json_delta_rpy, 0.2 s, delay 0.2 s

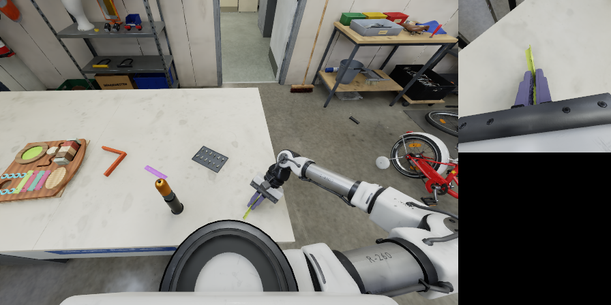R 486 -87 21, -39 51 -76, 56 79 25, 6. Base. Head 0 52. Camera 245 0 656, 62 0 -79, 0 -100 0

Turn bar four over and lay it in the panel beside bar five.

{"arm": {"position": {"x": -2.6, "y": -3.7, "z": -0.7}, "rotation": {"roll": 3.7, "pitch": -2.5, "yaw": 0.0}, "grip": 0.05}}
